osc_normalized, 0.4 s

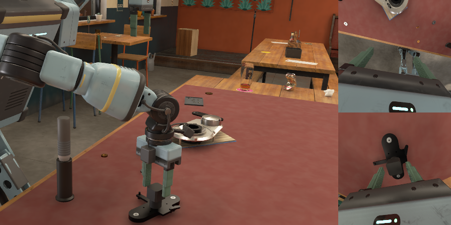R 631 -146 70, 0 0 -100, 90 -44 0, 60. L 376 336 395, 0 0 -100, 0 -100 0, 110. Base. Camera 913 -991 532, -28 91 -29, 95 31 6

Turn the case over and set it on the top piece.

[0.002, 0.003, -0.150, 0.000, 0.000, 0.000, -0.09, 0.000, 0.000, 0.000, 0.000, 0.000, 0.000, -1.00, 0.000, 0.000, 0.000]
